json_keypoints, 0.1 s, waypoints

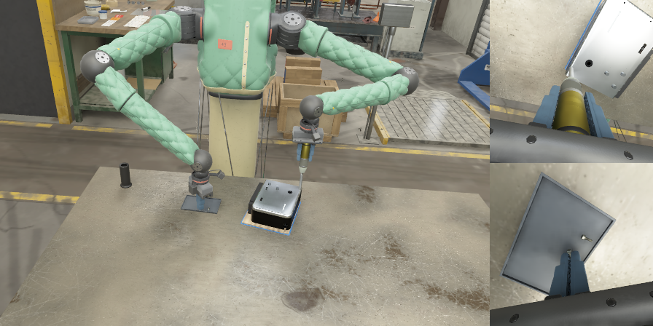R 672 -81 15, 0 -1 -100, 79 61 0, 2. L 603 313 232, 0 0 -100, 0 -100 0, 34. Base. Camera 2036 102 1041, -86 -1 -51, -4 100 5
{"right": {"points": [672.6, -80.5, 135.2, 663.8, -87.8, 15.3, 680.9, -74.4, 15.2]}, "left": {"points": [603.2, 312.3, 352.0, 602.9, 285.8, 231.9, 603.1, 339.3, 232.0]}, "base": [0.0, 0.0, 0.000]}

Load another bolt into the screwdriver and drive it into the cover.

{"right": {"points": [672.5, -80.5, 135.3, 664.4, -87.3, 15.3, 680.2, -75.0, 15.2]}, "left": {"points": [602.5, 312.0, 348.8, 602.3, 302.2, 228.8, 602.6, 322.2, 228.8]}, "base": [0.0, 0.2, -0.001]}
